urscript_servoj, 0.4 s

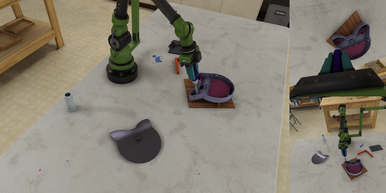R joints 6 5 -1 120 -1 44 -18, 388 -24 161, 31 7 -95, 11 99 11, 28. Camera 542 -841 811, -31 64 -70, 90 44 1
servoj([0.0999, 0.0826, -0.0236, 2.0979, -0.0218, 0.7728, -0.3207])
rq_move(180)

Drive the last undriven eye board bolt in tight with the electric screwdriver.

servoj([0.0908, 0.0886, -0.0201, 2.1022, -0.0304, 0.7521, -0.2957])
rq_move(255)
